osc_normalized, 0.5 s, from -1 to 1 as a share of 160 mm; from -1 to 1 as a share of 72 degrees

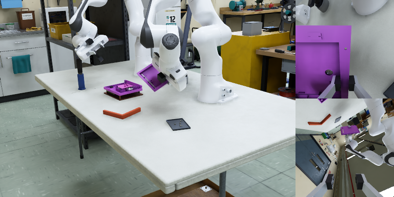R 491 -107 262, -10 99 -8, -86 -5 50, 40. L 360 399 161, -33 -57 -75, -22 82 -53, 14. Camera 1186 1633 555, -48 -82 -31, -86 51 -4

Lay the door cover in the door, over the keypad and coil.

[0.109, 0.019, 0.097, 0.043, 0.000, -0.059, -0.01, 0.220, -0.677, 0.110, -0.203, 0.065, 0.110, 1.00]
